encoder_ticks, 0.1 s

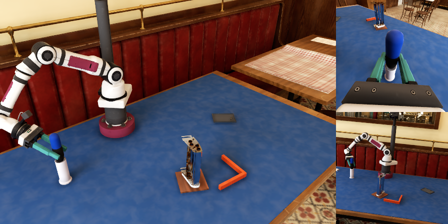R joints 134 54 86 13 109 -3, -108 -366 141, 89 -15 -43, -17 -98 -1, 34. Camera 354 -1134 804, -8 85 -52, 100 9 0
3578,2662,3030,2196,3290,2017,34

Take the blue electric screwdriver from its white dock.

3577,2642,3035,2189,3302,2023,0
